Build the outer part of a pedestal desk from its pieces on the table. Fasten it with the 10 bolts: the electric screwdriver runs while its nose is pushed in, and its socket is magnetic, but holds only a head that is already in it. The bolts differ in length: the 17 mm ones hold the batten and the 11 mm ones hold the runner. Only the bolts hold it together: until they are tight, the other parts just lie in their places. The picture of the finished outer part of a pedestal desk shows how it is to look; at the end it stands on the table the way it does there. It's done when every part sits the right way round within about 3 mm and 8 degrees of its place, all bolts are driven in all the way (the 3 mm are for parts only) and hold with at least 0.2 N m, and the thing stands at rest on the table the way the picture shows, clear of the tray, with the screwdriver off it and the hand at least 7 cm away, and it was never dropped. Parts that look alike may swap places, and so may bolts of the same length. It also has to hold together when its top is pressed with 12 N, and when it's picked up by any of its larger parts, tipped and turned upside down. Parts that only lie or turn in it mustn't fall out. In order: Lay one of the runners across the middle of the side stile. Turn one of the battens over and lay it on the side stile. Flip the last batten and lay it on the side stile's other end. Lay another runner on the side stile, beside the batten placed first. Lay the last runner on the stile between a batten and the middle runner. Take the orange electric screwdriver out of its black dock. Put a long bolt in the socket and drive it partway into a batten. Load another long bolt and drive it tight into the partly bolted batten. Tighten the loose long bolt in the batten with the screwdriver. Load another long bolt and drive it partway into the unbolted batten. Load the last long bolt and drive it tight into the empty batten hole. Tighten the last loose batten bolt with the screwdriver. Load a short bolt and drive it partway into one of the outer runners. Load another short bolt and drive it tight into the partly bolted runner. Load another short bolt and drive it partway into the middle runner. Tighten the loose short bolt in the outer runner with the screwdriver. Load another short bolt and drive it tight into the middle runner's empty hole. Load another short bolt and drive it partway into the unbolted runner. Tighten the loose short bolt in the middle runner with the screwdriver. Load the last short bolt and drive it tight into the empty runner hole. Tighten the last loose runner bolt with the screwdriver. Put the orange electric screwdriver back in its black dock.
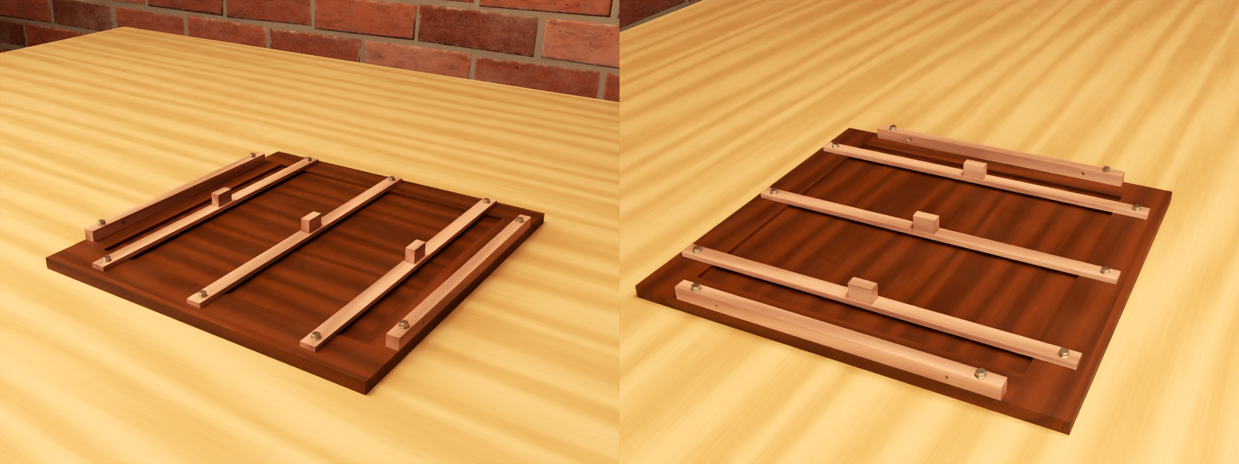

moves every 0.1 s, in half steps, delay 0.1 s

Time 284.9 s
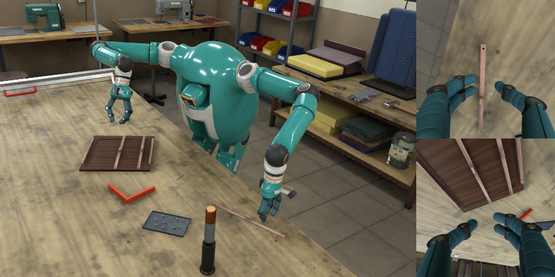C528 R411671618486591460593498462028t500477646i512522647m488522647e381622705 L563708507500600500441500419037t500528645i512474646m488474646e597622568

R420460561486534510500 L500500500
R419460562486534510500
R420456561486532512500
R424456560488532511500
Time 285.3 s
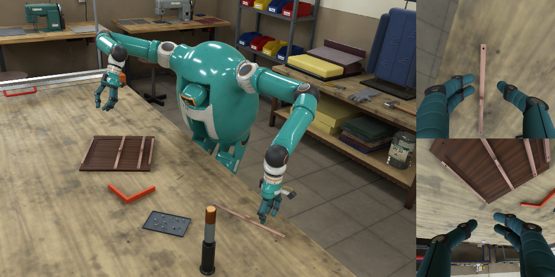C528 R395663630471585456582499443028t500477646i512522647m488522647e382617721 L563708507499600500441500419039t500529645i512473646m488473646e597622568

R430460557488532511500
R437462553488528511500
R452472541492520510500
R467482525496514507500
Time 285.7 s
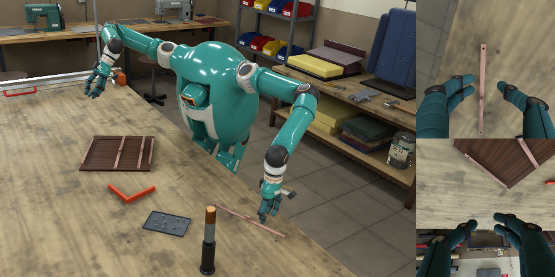C528 R380654643453578458567500426028t500477646i512522647m488522647e389608740 L563708507499600500441499419039t500529645i512473646m488473646e597622568

R482492511
hold
hold
hold
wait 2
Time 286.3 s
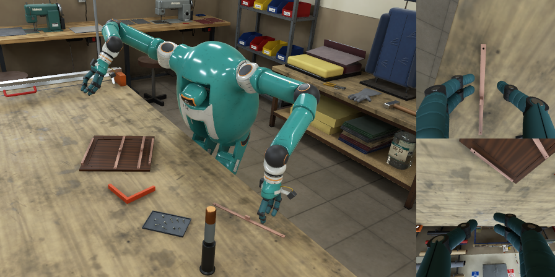C528 R377653644451577459565500424028t500477646i512522647m488522647e390607742 L563708507500600500441500419039t500529645i512473646m488473646e597622568

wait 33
L500502500t500497500i500503500m500503500
L504510499502500500500t500494499i500504500m500504500
L508520498503500497500t500488497i500509498m500509498
L516532496505500497500t500481494i500515496m500515496
L519540495505500497500t500483494i500514496m500514496
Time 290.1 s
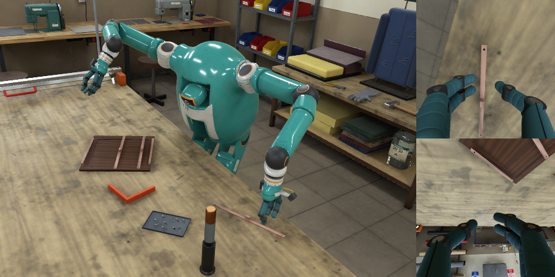C528 R377653644451577459565500424028t500477646i512522647m488522647e390607742 L564710507500600501441501419029t500523644i512477646m488477646e596624568

L516540496503500497500t500486495i500513497m500513497
L509532496501500498500t500489496i500511497m500511497
L504520499t500491498i500509498m500509498
L502512501t500493499i500507499m500507499
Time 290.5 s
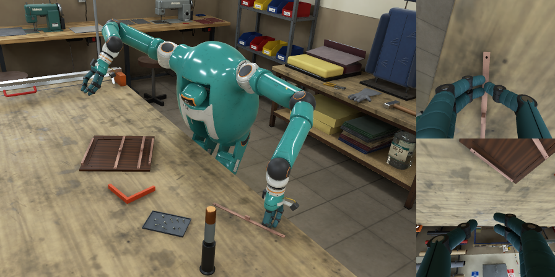C528 R377653644451577459565500424028t500477646i512522647m488522647e390607742 L567718506503600504441505419000t500503638i512494641m488494641e593629566

Lt500497500i500504500m500504500
L500502500t500514507i500490505m500490505
Li500490504m500490504
hold
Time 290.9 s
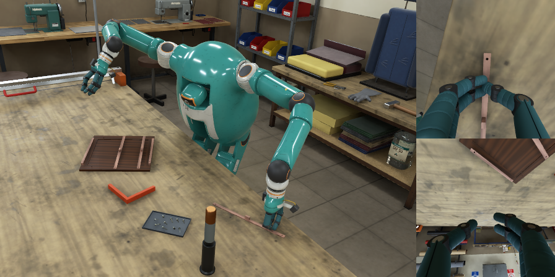C528 R377653644451577459565500424028t500477646i512522647m488522647e390607742 L567720506503600504441505419000t500508642i512491645m488491645e593629566

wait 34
L500502500
L500506500
L500506502
L500500500
L500500502
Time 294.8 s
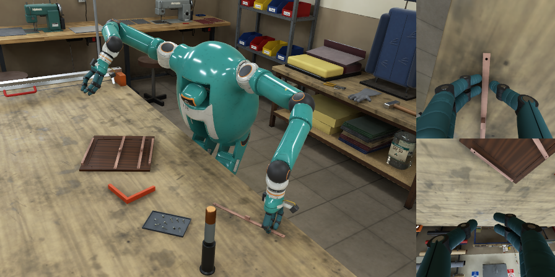C528 R377653644451577459565500424028t500477646i512522647m488522647e390607742 L567720506503600504441505419014t500516645i512485646m488485646e593629566

hold
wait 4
Lt500498500i500502500m500502500
L500504500t500496498i500503499m500503499
L498508500502500500500t500489496i500508497m500508497
